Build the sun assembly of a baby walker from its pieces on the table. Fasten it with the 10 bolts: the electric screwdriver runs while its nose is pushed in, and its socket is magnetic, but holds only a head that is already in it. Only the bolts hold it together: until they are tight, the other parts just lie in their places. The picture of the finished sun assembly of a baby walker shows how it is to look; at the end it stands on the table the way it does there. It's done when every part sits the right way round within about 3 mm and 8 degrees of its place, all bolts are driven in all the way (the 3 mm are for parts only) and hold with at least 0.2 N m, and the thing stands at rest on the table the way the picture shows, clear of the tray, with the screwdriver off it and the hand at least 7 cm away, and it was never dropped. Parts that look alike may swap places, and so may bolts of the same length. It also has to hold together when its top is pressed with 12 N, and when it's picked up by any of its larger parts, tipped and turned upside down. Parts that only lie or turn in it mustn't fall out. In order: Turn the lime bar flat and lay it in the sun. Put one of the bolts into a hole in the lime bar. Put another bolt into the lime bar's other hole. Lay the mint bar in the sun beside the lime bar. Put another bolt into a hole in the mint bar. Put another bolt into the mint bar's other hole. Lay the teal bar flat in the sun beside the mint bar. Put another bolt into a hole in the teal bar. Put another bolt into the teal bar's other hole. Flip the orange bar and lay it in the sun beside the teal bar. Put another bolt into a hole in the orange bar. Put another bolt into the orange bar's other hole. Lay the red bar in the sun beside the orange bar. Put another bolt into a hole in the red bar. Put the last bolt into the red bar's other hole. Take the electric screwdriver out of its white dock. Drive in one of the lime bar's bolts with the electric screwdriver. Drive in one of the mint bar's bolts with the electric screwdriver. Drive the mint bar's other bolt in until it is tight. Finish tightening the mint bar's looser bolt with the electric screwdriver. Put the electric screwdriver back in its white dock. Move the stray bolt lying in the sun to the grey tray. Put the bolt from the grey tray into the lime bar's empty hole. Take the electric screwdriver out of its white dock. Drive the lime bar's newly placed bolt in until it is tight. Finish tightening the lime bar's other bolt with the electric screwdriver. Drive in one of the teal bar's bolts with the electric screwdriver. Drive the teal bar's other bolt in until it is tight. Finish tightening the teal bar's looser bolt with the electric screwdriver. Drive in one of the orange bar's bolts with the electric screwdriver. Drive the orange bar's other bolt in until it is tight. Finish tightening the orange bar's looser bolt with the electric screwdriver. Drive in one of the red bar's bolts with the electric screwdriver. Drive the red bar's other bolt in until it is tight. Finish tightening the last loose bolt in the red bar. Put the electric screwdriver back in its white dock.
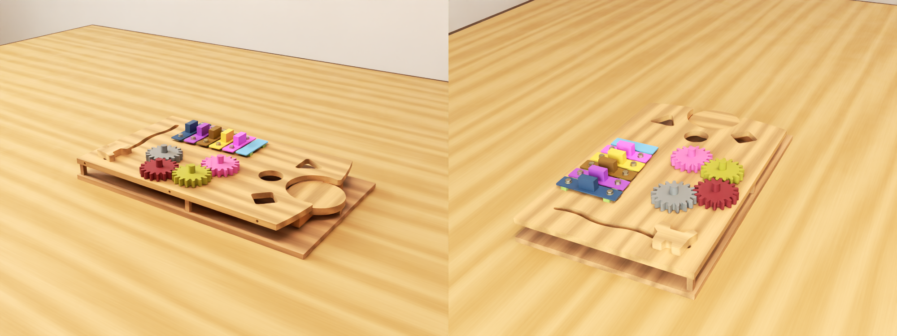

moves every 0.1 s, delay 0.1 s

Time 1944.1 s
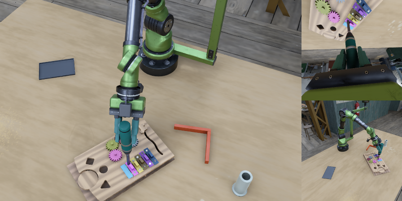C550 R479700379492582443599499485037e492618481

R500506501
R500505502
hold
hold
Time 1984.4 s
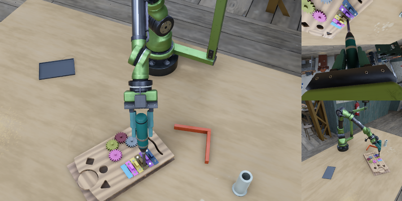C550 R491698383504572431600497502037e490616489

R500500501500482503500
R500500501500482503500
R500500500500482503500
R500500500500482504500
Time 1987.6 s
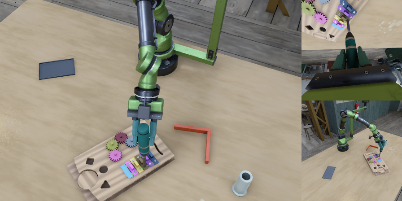C550 R492698376493582444599499486037e493619480

hold
hold
hold
hold
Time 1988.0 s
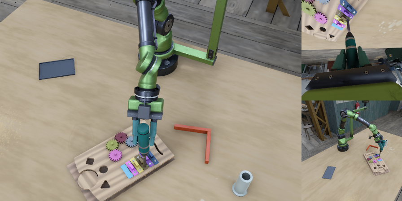C550 R492698376493582444599499486037e493618480

hold
hold
hold
hold
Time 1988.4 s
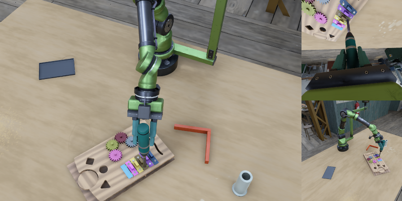C550 R492698376493582444599499486037e493618480

hold
hold
hold
hold
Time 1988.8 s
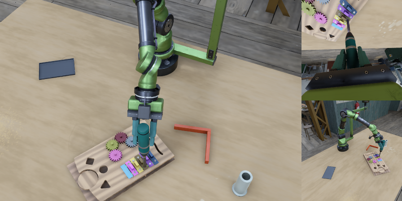C550 R492698376493582444599499486037e493618480

hold
hold
hold
hold
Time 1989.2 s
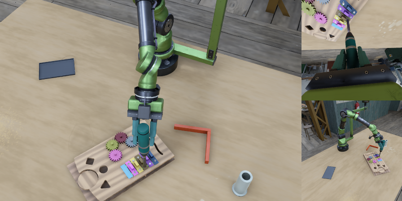C550 R492698376493582444599499486037e493618480

hold
hold
hold
hold
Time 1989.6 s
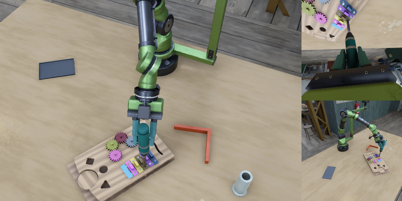C550 R492698376493582444599499486037e493618480

hold
hold
hold
hold
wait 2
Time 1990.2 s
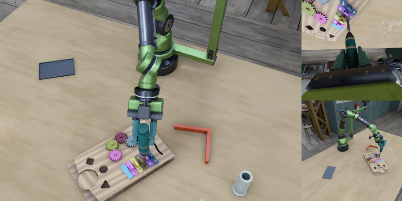C550 R492698376493582444599499486037e493618480

hold
hold
hold
hold
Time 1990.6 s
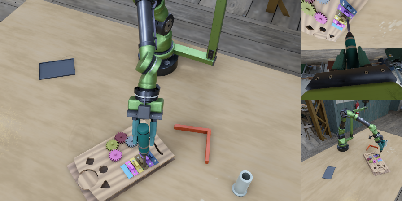C550 R492698376493582444599499486037e493618480

hold
hold
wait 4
R501501501
R502500501
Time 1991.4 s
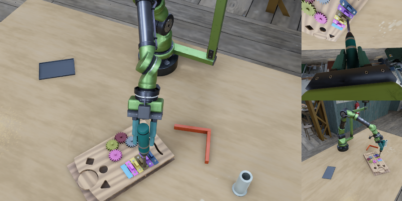C550 R492698376493582444599499486037e493618480

R500500501
R498500502
R498500500
R499500498
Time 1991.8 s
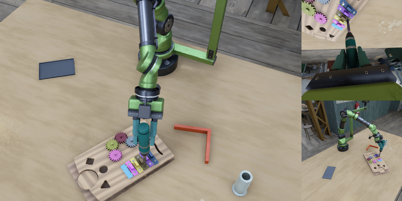C550 R492698377493582443599499486037e494618480

R501500499
R502500502
R500500503
R497501501
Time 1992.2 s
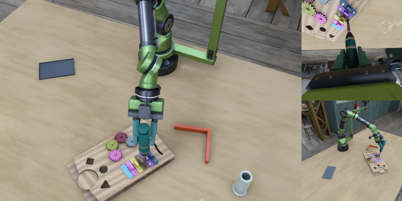C550 R492698377492582443599500486037e494618480

R498500499
R501500498
R501500500
R500501503
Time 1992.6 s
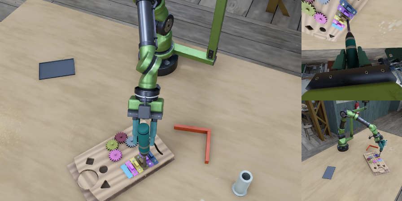C550 R492698376493582444599499486037e494618479

R499501502
R499501500
R499501499
hold
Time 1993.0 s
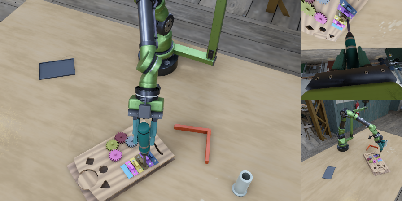C550 R492698377493582443599499486037e494618480

hold
hold
hold
hold
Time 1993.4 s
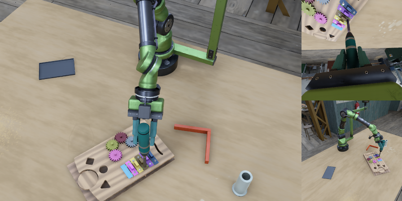C550 R492698376493582444599499486037e494618480

hold
hold
hold
hold
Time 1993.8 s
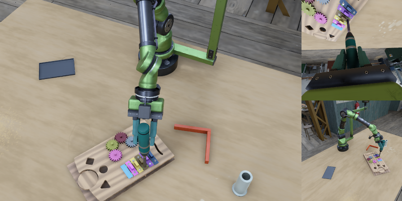C550 R492698376493582444599499486037e494618480

hold
hold
hold
hold
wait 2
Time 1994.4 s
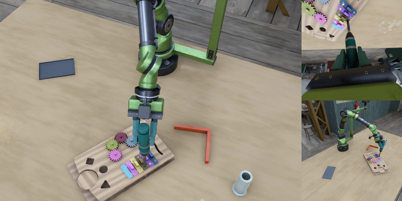C550 R492698376493582444599499486037e494618480

hold
hold
hold
hold
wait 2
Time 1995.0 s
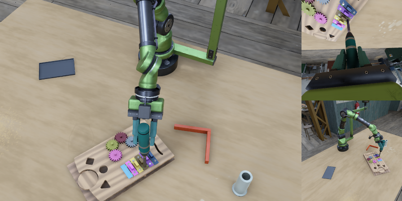C550 R492698376493582444599499486037e494618480

hold
hold
hold
hold
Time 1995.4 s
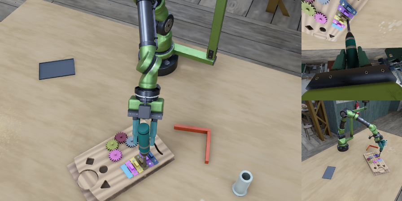C550 R492698376493582444599499486037e494618480

hold
hold
hold
hold
